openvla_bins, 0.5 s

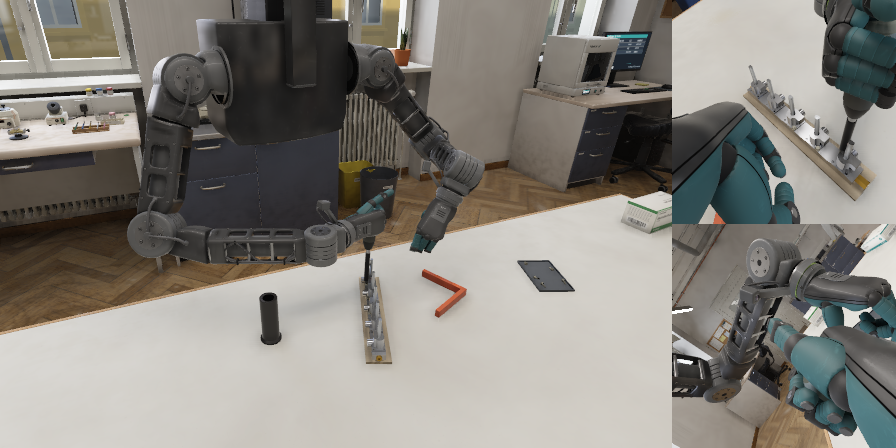R 85 -51 1090, 7 -45 89, 100 3 -6, 0, tips 65 95 80, 22 33 66, 5 31 60, -11 31 64. L 197 54 1082, -26 64 72, 38 -62 69, 0, tips 18 -35 106, 18 -58 108, 6 -43 74, -10 -40 66. Base. Camera 685, 1 -89 -46

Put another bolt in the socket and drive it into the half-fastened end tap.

123 85 94 133 134 138 0 128 128 128 128 128 128 128 128 128 128 128 128 207 144 149 104 128 114 0 128 128 128 128 128 128 128 128 128 128 128 128 128 128 128
